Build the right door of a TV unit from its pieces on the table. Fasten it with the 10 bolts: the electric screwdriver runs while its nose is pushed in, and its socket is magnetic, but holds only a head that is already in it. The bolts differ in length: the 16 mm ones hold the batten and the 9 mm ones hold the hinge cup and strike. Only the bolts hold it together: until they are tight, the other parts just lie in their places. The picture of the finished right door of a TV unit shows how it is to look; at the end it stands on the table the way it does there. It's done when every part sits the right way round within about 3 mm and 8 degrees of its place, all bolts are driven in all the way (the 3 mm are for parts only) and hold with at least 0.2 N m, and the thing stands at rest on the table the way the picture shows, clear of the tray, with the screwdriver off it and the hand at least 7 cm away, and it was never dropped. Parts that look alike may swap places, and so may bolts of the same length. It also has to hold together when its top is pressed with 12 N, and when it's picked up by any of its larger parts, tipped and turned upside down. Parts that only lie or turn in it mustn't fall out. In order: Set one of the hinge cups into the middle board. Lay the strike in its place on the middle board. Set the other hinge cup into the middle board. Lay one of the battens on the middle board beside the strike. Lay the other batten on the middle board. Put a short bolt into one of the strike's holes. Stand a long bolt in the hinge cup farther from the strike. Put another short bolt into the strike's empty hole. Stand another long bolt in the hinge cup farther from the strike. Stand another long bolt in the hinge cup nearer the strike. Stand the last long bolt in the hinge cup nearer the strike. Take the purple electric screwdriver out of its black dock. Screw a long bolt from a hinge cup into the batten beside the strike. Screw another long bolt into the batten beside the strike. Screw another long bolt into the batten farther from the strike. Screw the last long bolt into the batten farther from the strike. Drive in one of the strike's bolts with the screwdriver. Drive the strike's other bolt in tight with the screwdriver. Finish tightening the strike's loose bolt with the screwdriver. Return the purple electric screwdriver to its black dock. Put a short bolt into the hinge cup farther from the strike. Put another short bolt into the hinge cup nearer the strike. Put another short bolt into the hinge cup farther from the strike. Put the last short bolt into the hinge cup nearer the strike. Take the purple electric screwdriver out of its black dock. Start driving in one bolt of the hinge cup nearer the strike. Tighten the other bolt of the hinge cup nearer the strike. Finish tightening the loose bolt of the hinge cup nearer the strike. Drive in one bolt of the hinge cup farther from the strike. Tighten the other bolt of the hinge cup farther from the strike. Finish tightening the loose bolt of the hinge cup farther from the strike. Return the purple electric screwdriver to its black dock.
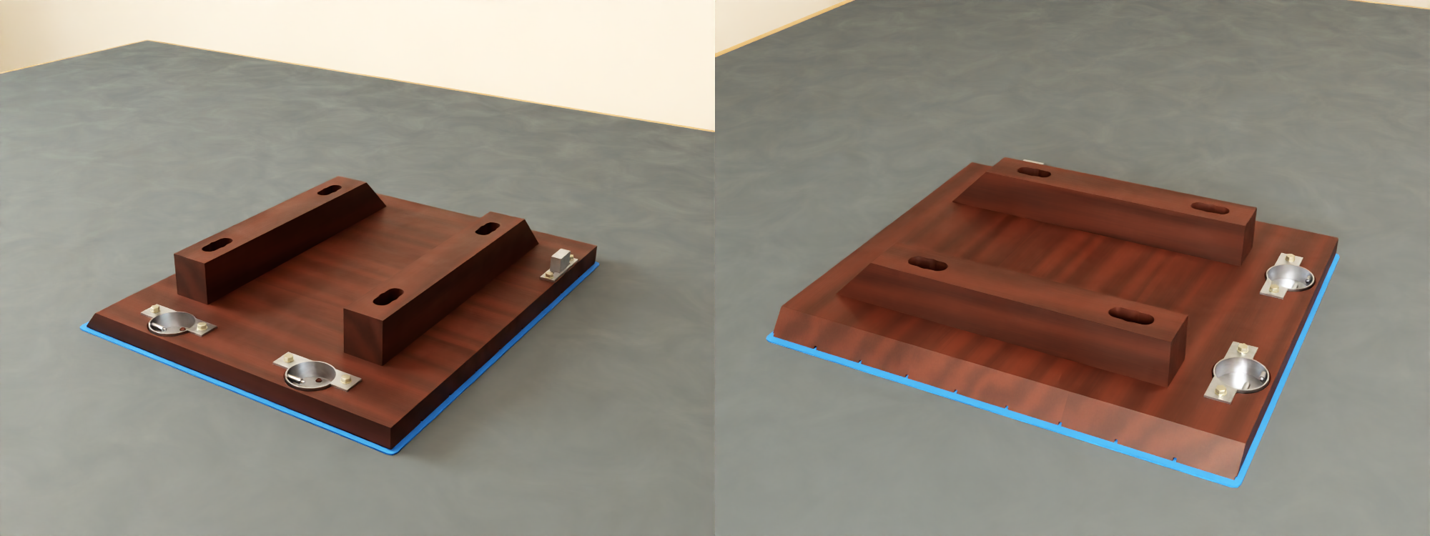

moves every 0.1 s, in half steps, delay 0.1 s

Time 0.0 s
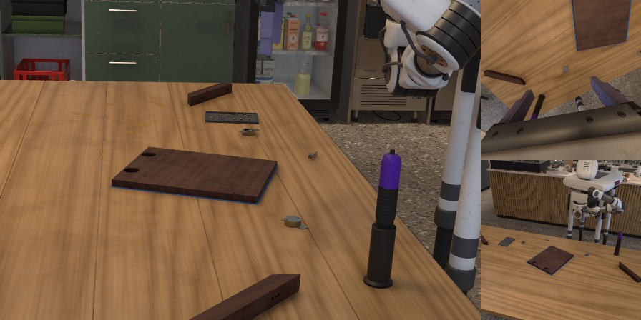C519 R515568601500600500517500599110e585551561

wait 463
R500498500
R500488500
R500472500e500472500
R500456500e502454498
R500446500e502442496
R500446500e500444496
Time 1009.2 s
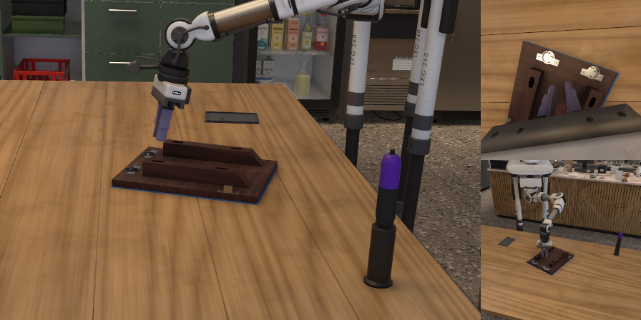C519 R461632666482598493467500595018e558547678

B505543500
B506543500
B506542500
B505541500
B505538499
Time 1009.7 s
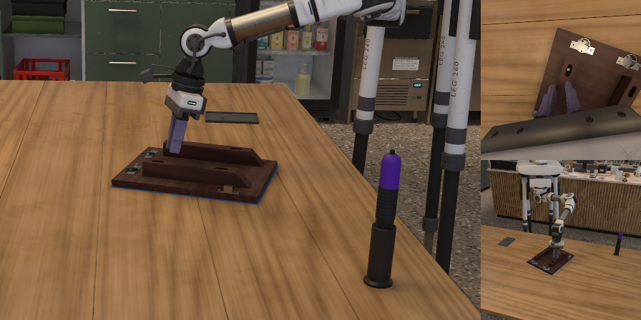C519 R470633646482598493467500595018e567547658

B505535499
B504530500
B503526500
B502520500
B502514500
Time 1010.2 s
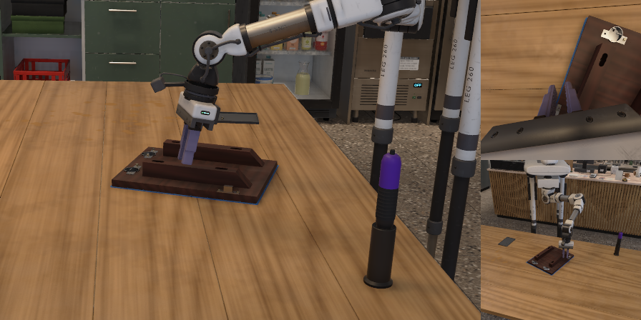C519 R477633630482598493468500595018e574547642

B501508500
hold
hold
hold
hold
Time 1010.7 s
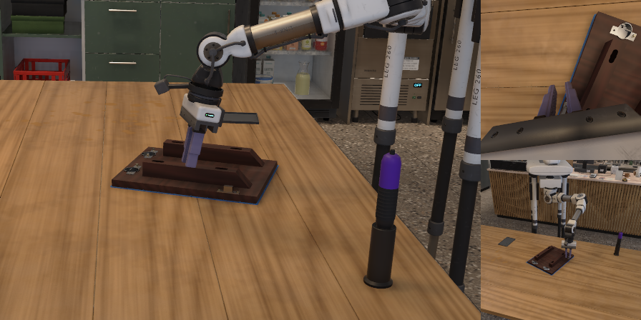C519 R479632627481598493468500595018e576547638

hold
hold
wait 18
R500500502500498500512
R500500512500492498500
R501498524502484496500
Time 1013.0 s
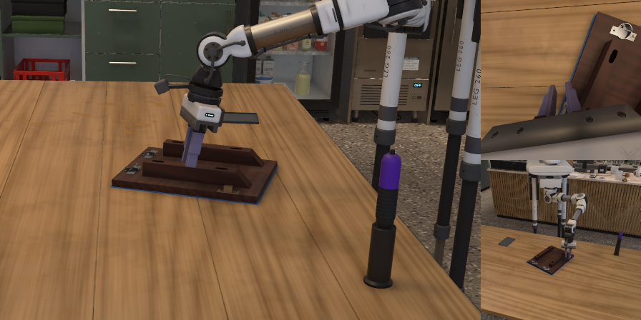C519 R479633627482598493467500594018e576547638

R499496536504474492500
R499494544506466490500
R497492548506464490500
R495490550506462490500
R495490550508462490500
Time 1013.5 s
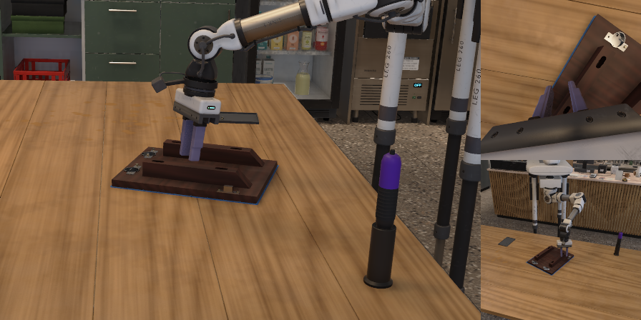C519 R479631636490599493446500584030e571543641

R497492550508464492500
R499494550508464492500
R499492550510464492500
R497492548510464494500
R497492546510462494500
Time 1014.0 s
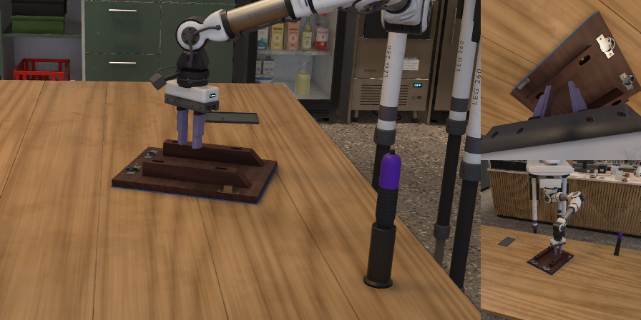C519 R479629649499600498421501561030e564541644

R499492548510462496500
R499492548510464496500
R499492548512464496500
R499492550512464496500
R499492550512464498500e496488506
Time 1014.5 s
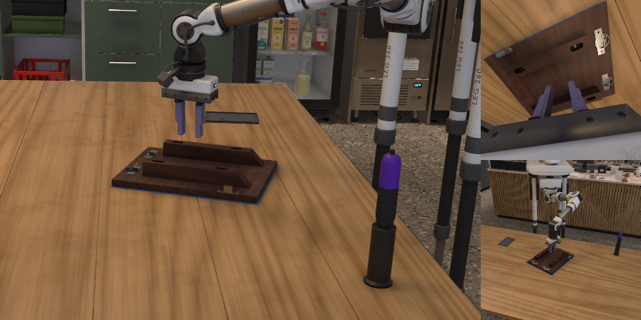C519 R478627662503600508405500532030e561539646

R497492550512464498500
R497490548512462500500
R495490548512462500500
R495492548512464502500
R495494550512464502500
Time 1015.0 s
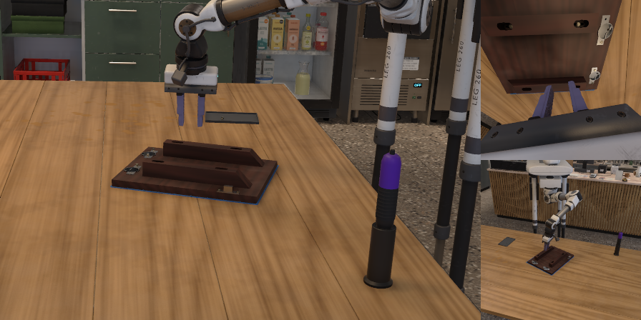C519 R478625675500598519400500498030e561537647

R497496550512464502500
R499496550512464502500
R501496550510462504500e514502492
R501498550510462504500
R501498550510464506500e516502492
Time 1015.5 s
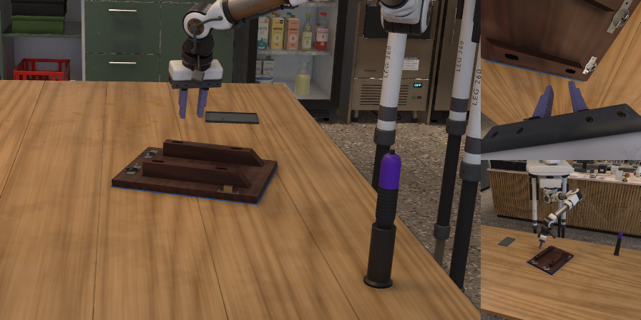C519 R477624688491596527406500466030e563535646

R503498550510464506500e516506492
R503498550510462508500e518508490
R505500550510462508500e514508492
R503500550510464508500e508502496
R503500548508464508500e504506496
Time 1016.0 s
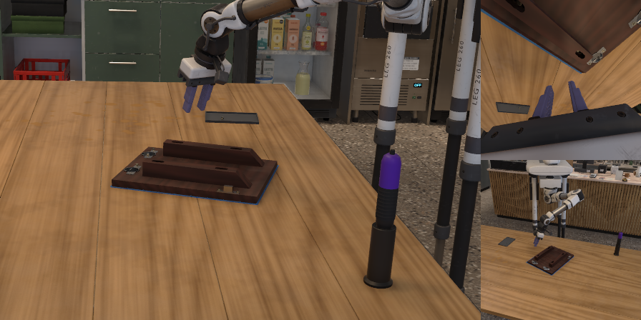C519 R478623701476592529423500436030e567536644

R505500550508464508500e502514494
R507504550508462508500e496508500
R505506550506462510500
R507508550506462510500e476494513
R507508552506462510500
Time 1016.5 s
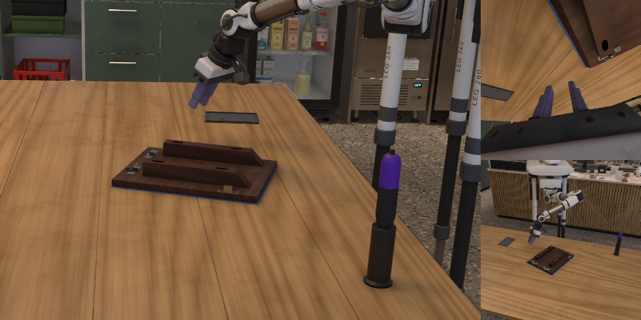C519 R479624714460588525448500415030e566537645

R507510552504462510500
R507508552502462512500
R509506552502462512500
R509508552502462512500e441546525
R511510552502462512500e431538537
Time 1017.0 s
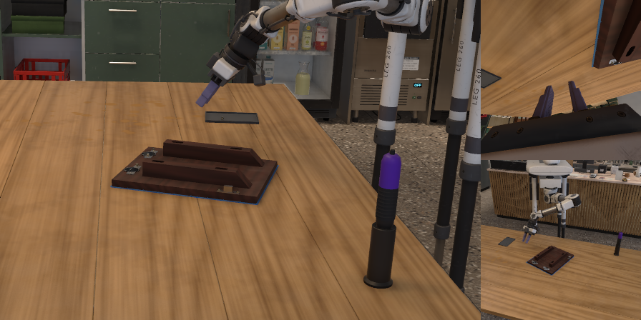C519 R482626728445583512479500402030e556545647

R511514552502462512500
R511514552500462512500
R513514550498462512500
R513512550498464512500
R511512550498464510500e422540590
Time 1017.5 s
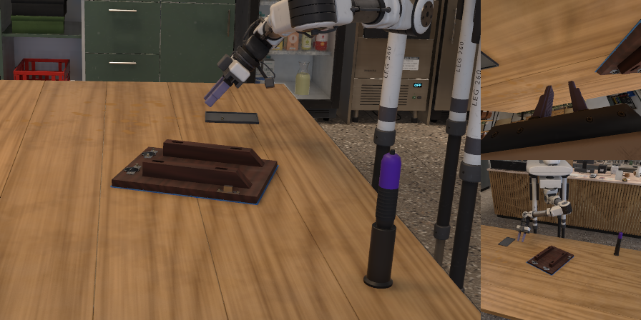C519 R485629741436576492513500401030e536557661

R511512550496462510500e422520606
R513512550494462510500e427496618
R513514548494462510500e437484623
R511514548494462510500e447480627
R511514550494462510500e457484629
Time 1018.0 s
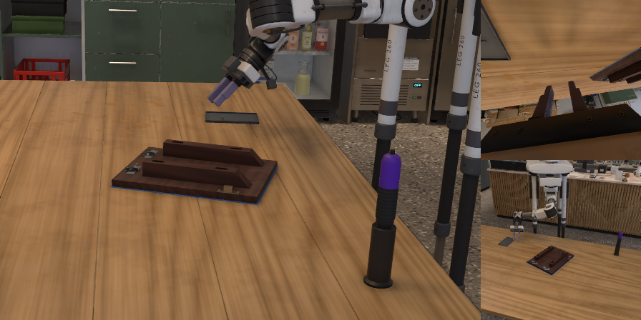C519 R488632754436570468545500411030e517561688

R511514552494464508500e469486629
R513514552492464508500e479490626
R513514552492464508500e489490626
R517520552492464508500e499496622
R515514552492462506500e507494618
